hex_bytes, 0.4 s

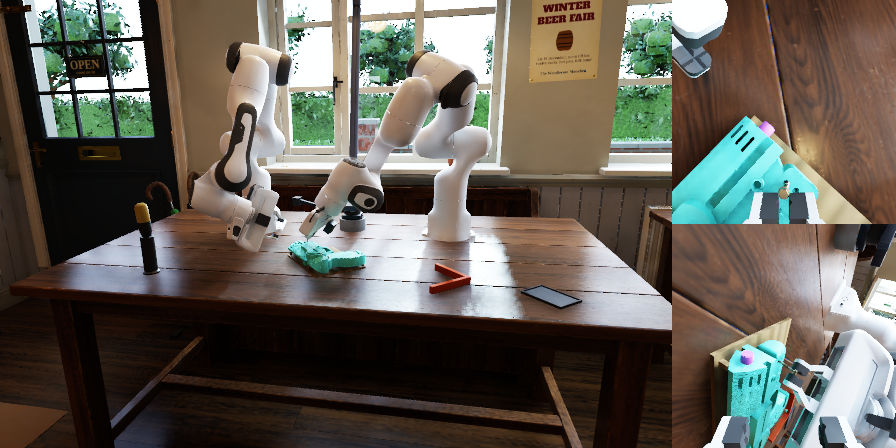R -195 377 1418, 83 48 30, 35 -85 39, 43. L -91 403 1428, -51 83 22, 37 -1 93, 6. Camera 474, -1 25 97, 100 2 0

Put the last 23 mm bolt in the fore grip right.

8008008008008008007597E87FA825800800800FF9
